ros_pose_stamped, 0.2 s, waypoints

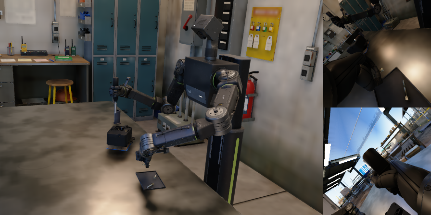R 475 -249 283, 7 99 9, 98 -8 15, 0, tips 30 52 88, 16 29 62, 4 30 63, -7 24 59, -17 23 59. L 481 195 36, -6 -11 -99, 19 97 -12, 0, tips 16 -35 89, 16 -46 91, 5 -38 53, -9 -36 47, -18 -35 43. Base. Camera 1021 1375 699, -43 -86 -28, -90 43 6
right_pose: {position: {x: 0.4746, y: -0.2490, z: 0.2833}, orientation: {x: -0.457, y: -0.495, z: -0.578, w: 0.461}}
right_gripper: {position: 0.0000}
right_thumb: {thumb_x: 0.0296, thumb_y: 0.0516, thumb_z: 0.0876}
right_index: {index_x: 0.0163, index_y: 0.0286, index_z: 0.0620}
right_middle: {middle_x: 0.0045, middle_y: 0.0296, middle_z: 0.0632}
right_ring: {ring_x: -0.0073, ring_y: 0.0235, ring_z: 0.0591}
right_little: {little_x: -0.0170, little_y: 0.0233, little_z: 0.0587}
left_pose: {position: {x: 0.4809, y: 0.1954, z: 0.0360}, orientation: {x: -0.097, y: -0.993, z: 0.058, w: 0.024}}
left_gripper: {position: 0.0000}
left_thumb: {thumb_x: 0.0157, thumb_y: -0.0346, thumb_z: 0.0895}
left_index: {index_x: 0.0160, index_y: -0.0455, index_z: 0.0909}
left_middle: {middle_x: 0.0052, middle_y: -0.0379, middle_z: 0.0530}
left_ring: {ring_x: -0.0086, ring_y: -0.0363, ring_z: 0.0470}
left_little: {little_x: -0.0182, little_y: -0.0347, little_z: 0.0429}
base: {forward: 0.0000, left: 0.0000, turn_left: 0.000}

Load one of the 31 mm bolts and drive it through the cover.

right_pose: {position: {x: 0.4751, y: -0.2483, z: 0.2838}, orientation: {x: -0.462, y: -0.494, z: -0.577, w: 0.458}}
right_thumb: {thumb_x: 0.0282, thumb_y: 0.0616, thumb_z: 0.0814}
right_index: {index_x: 0.0173, index_y: 0.0381, index_z: 0.0426}
right_middle: {middle_x: 0.0048, middle_y: 0.0353, middle_z: 0.0415}
right_ring: {ring_x: -0.0089, ring_y: 0.0344, ring_z: 0.0399}
right_little: {little_x: -0.0189, little_y: 0.0340, little_z: 0.0372}
left_pose: {position: {x: 0.4855, y: 0.1865, z: 0.0440}, orientation: {x: 0.009, y: -0.997, z: 0.070, w: 0.031}}
left_thumb: {thumb_x: 0.0172, thumb_y: -0.0472, thumb_z: 0.0811}
left_index: {index_x: 0.0189, index_y: -0.0315, index_z: 0.0803}
left_middle: {middle_x: 0.0052, middle_y: -0.0379, middle_z: 0.0529}
left_ring: {ring_x: -0.0087, ring_y: -0.0366, ring_z: 0.0469}
left_little: {little_x: -0.0176, little_y: -0.0339, little_z: 0.0435}
base: {forward: 0.0001, left: 0.0004, turn_left: 0.000}
